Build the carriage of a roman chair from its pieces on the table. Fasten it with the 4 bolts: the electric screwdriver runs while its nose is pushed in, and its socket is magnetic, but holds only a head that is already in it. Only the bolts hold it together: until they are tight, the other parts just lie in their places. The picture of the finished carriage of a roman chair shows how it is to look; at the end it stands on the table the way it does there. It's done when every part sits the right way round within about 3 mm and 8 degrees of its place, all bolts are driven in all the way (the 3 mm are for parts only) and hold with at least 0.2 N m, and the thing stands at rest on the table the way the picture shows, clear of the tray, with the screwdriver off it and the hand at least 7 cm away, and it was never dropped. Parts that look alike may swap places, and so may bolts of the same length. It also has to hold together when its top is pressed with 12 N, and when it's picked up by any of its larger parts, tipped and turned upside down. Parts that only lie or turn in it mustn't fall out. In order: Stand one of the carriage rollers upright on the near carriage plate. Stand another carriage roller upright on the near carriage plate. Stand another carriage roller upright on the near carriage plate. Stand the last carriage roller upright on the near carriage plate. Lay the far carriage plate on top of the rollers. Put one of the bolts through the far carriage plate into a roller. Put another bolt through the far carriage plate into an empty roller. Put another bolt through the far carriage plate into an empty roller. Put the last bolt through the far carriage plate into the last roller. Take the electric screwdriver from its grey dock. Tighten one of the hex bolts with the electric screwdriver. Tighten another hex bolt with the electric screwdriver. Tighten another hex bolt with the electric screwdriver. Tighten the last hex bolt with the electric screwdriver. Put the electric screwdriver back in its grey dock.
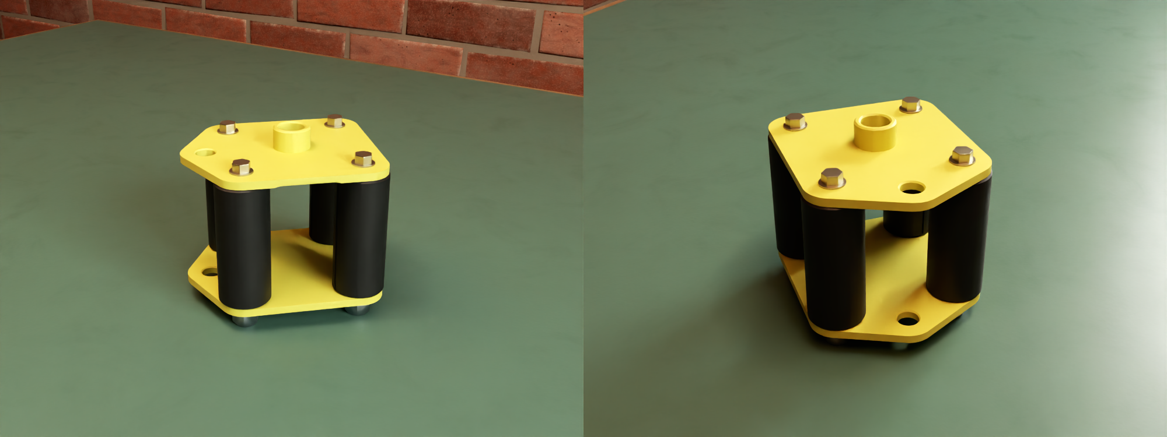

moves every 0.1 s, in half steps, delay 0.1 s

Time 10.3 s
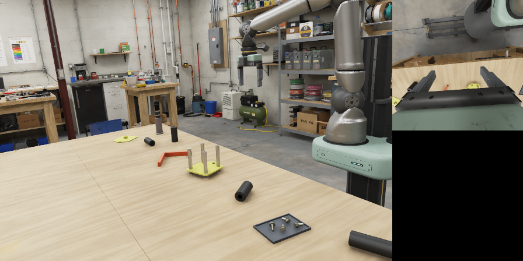C514 R557532573503600500550499413110e637453538

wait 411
R499502494
R498504483500498500500
R492510470498494502500
R489516457498492502494
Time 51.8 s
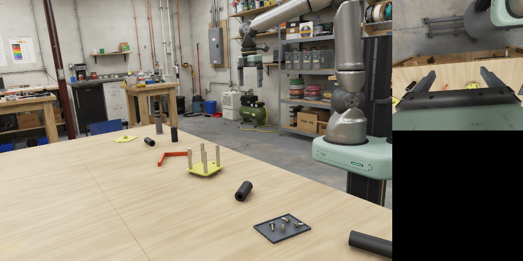C514 R557533570503600500551499414110e637453537

R489524440496492501500
R486528425495490503492
R482532416495486503500
R479534407495486503491
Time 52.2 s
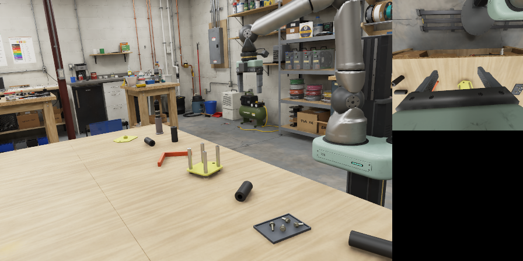C514 R554539556501600497557497418097e637453537

R480536404493486505500
R482536406493486505491
R481542408495486503500
R479546409495486503492
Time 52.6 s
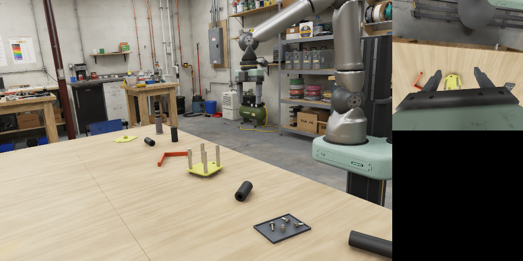C514 R549547535499600493566495425079e634453535

R479544409493486505500
R479542409493486505492
R481544410495486505500
R481550410495486505494
